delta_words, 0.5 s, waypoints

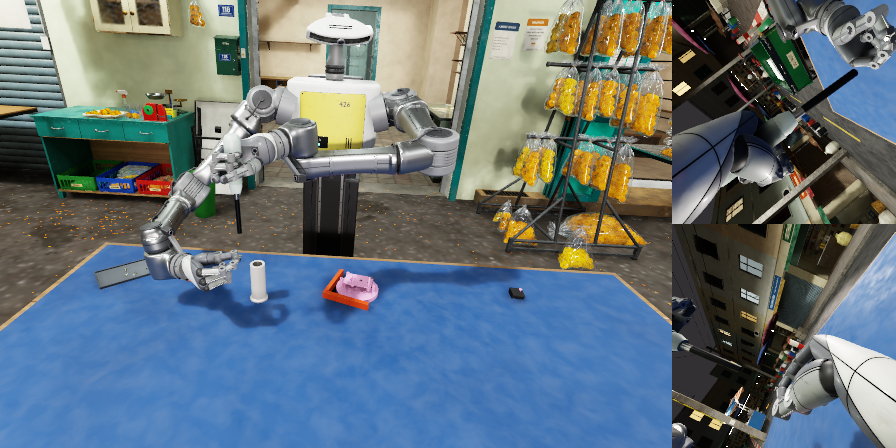R -201 449 732, 95 -24 17, 19 3 -98, 0, tips 19 45 122, 20 56 123, 7 48 68, -11 46 60. L -200 231 669, -12 6 -99, 98 -14 -12, 0, tips 19 -51 133, 17 -65 134, 7 -43 81, -10 -38 75. Base. Camera 628, 2 43 90, 100 -5 0

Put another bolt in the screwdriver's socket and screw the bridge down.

R right 0t501507496i501493497m500500500r500499501 L up 1 tipaway 1t499498499i500501500m500498496r500496493 B500500500
